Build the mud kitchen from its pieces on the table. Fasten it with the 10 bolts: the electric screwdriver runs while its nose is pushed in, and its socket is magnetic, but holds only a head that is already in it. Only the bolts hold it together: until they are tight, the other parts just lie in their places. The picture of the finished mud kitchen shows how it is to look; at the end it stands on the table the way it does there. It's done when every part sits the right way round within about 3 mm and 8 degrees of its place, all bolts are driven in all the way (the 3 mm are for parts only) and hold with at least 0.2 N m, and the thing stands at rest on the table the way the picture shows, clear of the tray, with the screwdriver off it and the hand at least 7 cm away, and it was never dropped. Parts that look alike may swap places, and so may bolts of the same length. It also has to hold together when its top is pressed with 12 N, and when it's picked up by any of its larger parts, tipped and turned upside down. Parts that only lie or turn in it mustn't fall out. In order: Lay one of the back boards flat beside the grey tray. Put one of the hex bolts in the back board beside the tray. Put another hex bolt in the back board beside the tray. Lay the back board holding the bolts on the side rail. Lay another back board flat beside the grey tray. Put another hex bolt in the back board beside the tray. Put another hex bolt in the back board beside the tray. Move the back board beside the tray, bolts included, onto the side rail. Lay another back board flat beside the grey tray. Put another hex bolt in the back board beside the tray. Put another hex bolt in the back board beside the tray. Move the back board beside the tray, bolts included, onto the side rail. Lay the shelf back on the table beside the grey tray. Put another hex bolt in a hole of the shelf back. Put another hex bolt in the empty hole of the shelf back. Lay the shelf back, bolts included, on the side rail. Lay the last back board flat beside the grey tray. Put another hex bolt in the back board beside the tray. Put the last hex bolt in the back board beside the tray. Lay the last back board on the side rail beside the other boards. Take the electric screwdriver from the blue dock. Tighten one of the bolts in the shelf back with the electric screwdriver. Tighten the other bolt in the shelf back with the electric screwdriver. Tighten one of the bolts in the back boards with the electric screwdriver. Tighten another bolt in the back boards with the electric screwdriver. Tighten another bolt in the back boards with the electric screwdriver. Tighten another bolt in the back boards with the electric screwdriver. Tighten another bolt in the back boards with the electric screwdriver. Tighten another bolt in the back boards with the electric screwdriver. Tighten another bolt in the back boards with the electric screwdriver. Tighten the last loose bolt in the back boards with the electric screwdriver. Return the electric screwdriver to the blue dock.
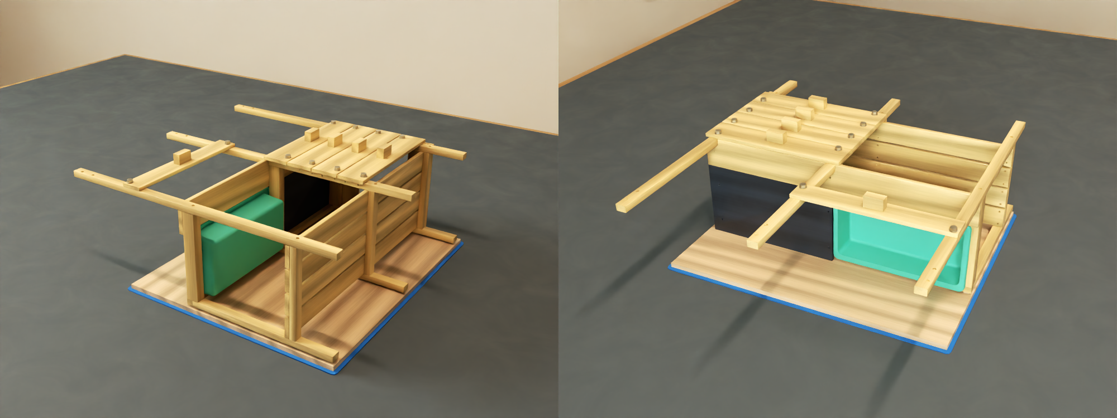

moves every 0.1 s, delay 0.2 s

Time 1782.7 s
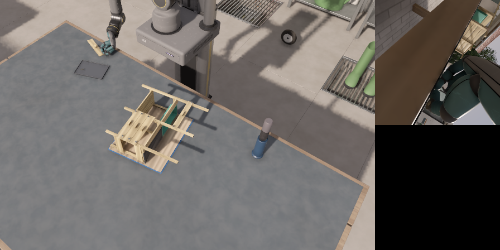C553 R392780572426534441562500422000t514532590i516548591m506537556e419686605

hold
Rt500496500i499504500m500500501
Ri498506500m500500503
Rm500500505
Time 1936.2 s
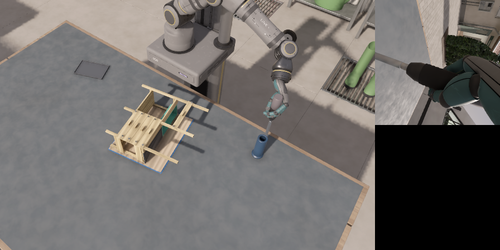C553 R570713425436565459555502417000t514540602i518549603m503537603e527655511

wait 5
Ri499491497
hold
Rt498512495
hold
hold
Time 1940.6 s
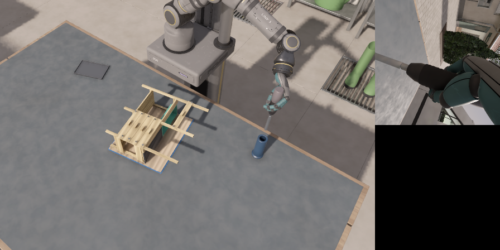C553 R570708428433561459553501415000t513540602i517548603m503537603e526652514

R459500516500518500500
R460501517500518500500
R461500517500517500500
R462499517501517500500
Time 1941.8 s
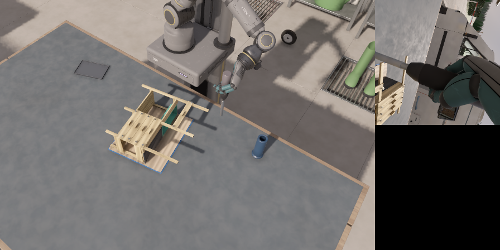C553 R528706448421561508490501400000t513540602i517548603m503537603e515643521

R470501525500518500500
R472500525500518500500m500498499
R473499526500517500500
R475499527500517499500i500490496
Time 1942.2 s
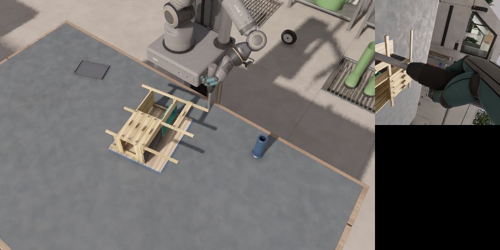C553 R517706457424560525469501405000t513540602i517548603m504537603e512641523

R476500527501517499500
R479502524500515500500
R484505518500511500500
R489508512500507500500
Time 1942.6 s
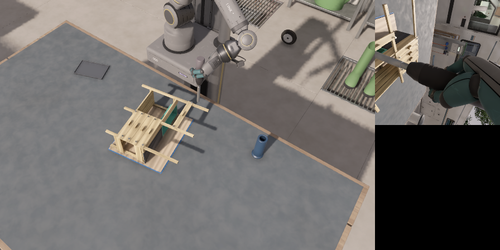C553 R508706467432561540450501414000t512540602i517548603m503537603e508639526

R494509505
R497508502
hold
R499501500
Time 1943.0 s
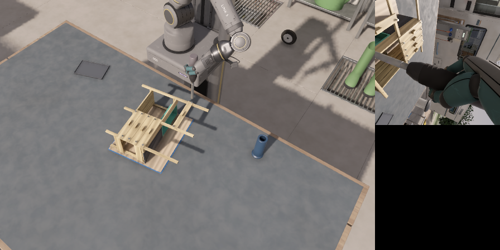C553 R504708473436561547441501419000t512540602i517547603m503537603e507638526

hold
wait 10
Rt497510496
hold
hold
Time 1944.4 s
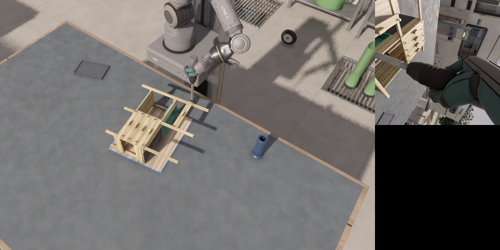C553 R503710473436560548440501420000t512540602i517547603m503537603e507639525

Rt497511495
hold
hold
Ri500490496
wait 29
R499500500t498511495
R499502500
R499504500
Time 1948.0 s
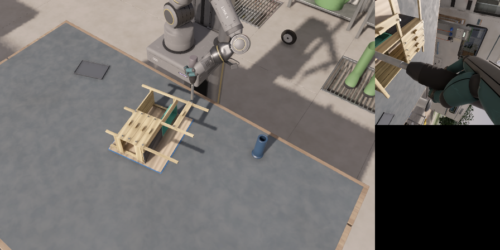C553 R503710473436560548440501420000t512539602i517547603m503537603e507639525

R498506499501500500500
R498506499
R499504500501500499500
hold
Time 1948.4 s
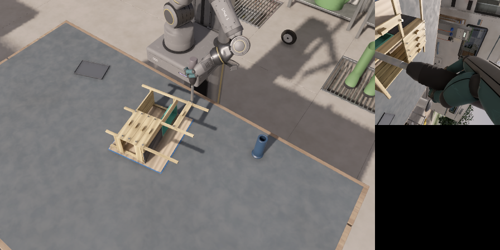C553 R503712472436560548440501420000t512540602i517547603m503537603e508639525

hold
R498499500
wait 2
R499499500
hold
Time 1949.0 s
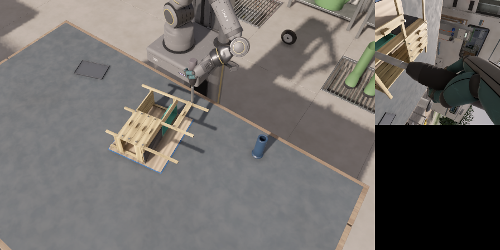C553 R503713472437560549440502420000t512540602i517547603m503537603e508639524

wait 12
Ri500489495
hold
hold
Ri499490496
hold
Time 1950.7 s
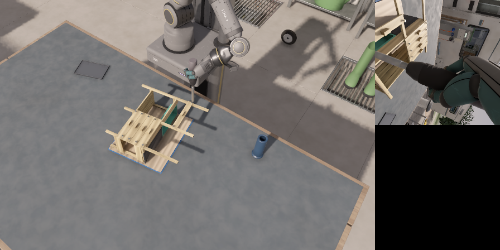C553 R503713472437560549440502420000t512539602i518547602m503537603e508639524

hold
hold
hold
hold
hold
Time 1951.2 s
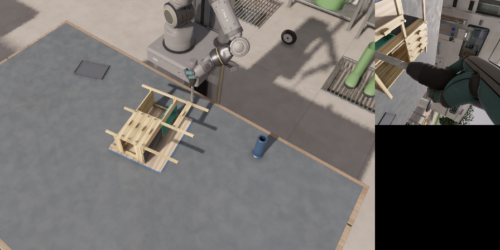C553 R503713472437560549440502420000t512540602i517547602m503537603e508639524

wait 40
R499499500500500502500
R498500500499500507500
R498500501499500510500
hold
hold
hold
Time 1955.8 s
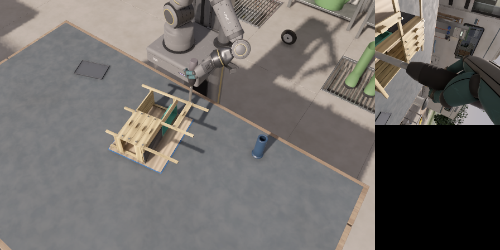C553 R503713473433556548440498420000t512540602i517547602m503537603e510640522

R499500500
hold
hold
hold
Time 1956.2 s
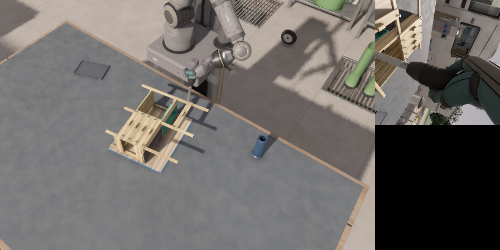C553 R503713473431554548441496420000t512540602i517547602m503537603e511641522

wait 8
Rm501499500
hold
hold
hold
hold
hold
hold
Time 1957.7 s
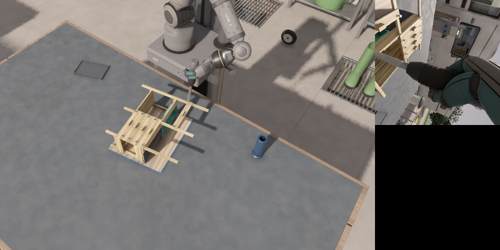C553 R503713473431554548441496420000t513539602i517547602m504537604e511641522

hold
hold
hold
hold
hold
hold
hold
hold
hold
hold
hold
Rm500498499
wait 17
R499498500500500496500
R499497500501500492500
R499497500501500491500
hold
hold
hold
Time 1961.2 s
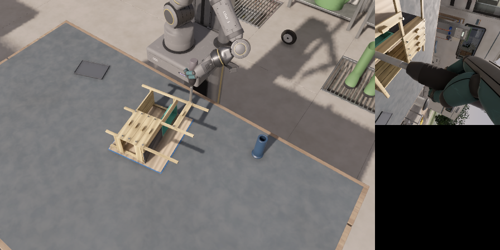C553 R503713473434557549440500420000t513539602i517547602m504537604e509640523

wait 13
Ri500490496m500498498
hold
Rm500498499
hold
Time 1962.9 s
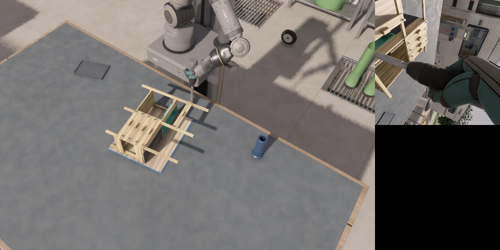C553 R503713473436559549440502420000t513539602i517547602m504537603e509639524

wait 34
Ri500491496
hold
hold
hold
hold
hold
hold
hold
hold
hold
hold
hold
hold
hold
hold
hold
hold
hold
hold
hold
hold
hold
hold
hold
hold
hold
hold
hold
hold
hold
hold
hold
Ri500491497
hold
hold
hold
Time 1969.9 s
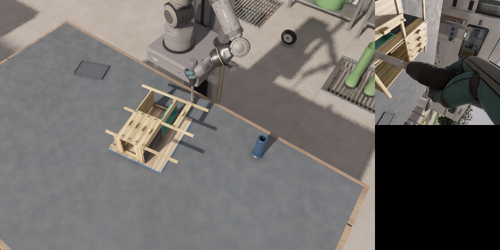C553 R503713473436559549440502420000t513539602i517547602m504537603e509639524

hold
hold
hold
hold
hold
hold
hold
hold
hold
hold
hold
hold
hold
hold
hold
hold
hold
hold
Rt498511495
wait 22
Ri500490496
hold
hold
Ri499491496
Rt499511495
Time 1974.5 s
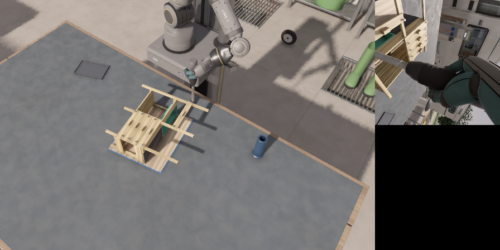C553 R503713473436559549440502420000t513539602i518547603m504537603e509639524

hold
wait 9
R498498500499500501500
R498498500499500502500
R498498501499500502500
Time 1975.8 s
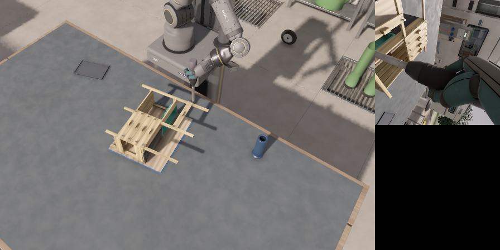C553 R503713473436559549440502420000t513539602i518547602m504537603e509639524

R498499501500500502500
R499500500
hold
R499500500
